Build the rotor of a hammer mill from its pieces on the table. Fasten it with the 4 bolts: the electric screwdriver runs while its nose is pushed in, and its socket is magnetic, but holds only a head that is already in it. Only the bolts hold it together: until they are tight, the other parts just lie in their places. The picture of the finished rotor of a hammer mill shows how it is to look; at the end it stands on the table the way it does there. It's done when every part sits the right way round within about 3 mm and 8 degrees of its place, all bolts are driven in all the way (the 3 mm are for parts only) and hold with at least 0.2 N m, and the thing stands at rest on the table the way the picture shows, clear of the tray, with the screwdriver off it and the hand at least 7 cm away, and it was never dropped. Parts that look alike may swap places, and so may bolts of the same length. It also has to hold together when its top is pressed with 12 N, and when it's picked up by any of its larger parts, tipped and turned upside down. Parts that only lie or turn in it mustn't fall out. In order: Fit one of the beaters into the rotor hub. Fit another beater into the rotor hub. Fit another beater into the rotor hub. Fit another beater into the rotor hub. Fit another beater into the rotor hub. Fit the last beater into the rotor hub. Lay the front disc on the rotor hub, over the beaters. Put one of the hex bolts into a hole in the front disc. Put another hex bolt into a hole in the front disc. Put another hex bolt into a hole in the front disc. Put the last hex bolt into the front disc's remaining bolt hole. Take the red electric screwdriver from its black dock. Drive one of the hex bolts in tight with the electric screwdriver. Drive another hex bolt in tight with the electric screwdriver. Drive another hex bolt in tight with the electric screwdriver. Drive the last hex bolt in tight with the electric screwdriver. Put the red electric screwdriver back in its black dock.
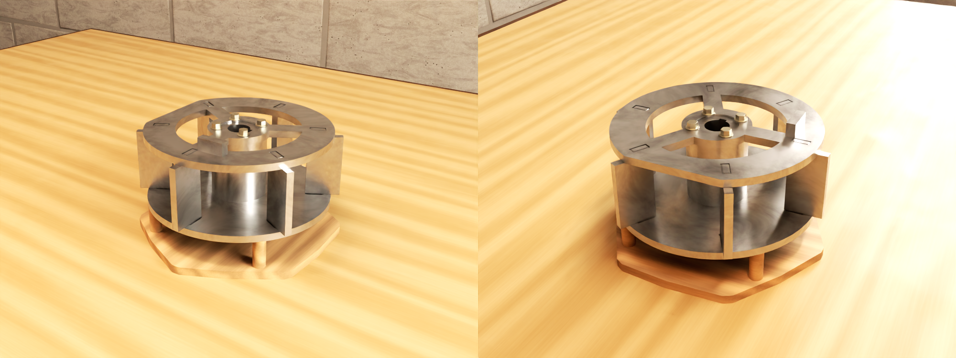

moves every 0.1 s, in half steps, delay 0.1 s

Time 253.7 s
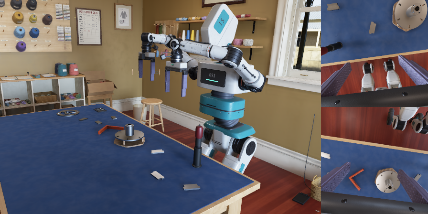C515 R477566681500600500559500419128e519504744 L521573602500600500441500581128e585519565

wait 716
B504500500
B516500500
B532500500
B545500500
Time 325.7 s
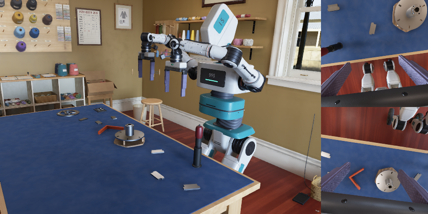C515 R474565679499600500559500419128e513504740 L518573600499600499441500581128e580518561

B551500500
B550500501
B542500501
B529500500
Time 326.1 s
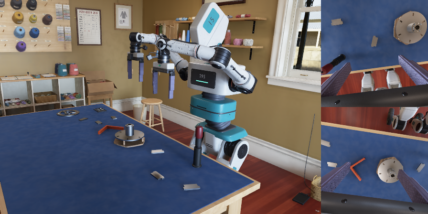C515 R456566665500600500559500419128e496504727 L500574586500600500441500581128e563519548

B513500500
hold
hold
hold
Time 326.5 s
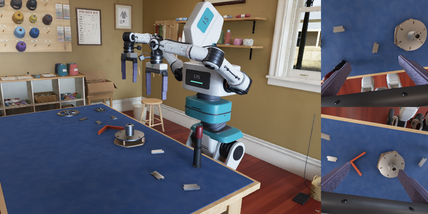C515 R452566662500600500559500419128e493504725 L496573583500600500441500581128e560519546

hold
hold
hold
hold
hold
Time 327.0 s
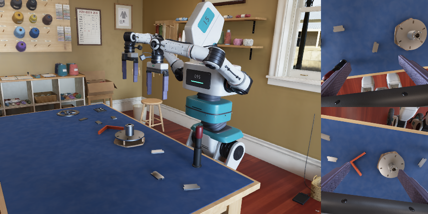C515 R452566662500600500559500419128e493504725 L496573583500600500441500581128e560519546

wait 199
L501504496500502500460
L502512488500508500460
L502526474500518500460
L503540458500530500500
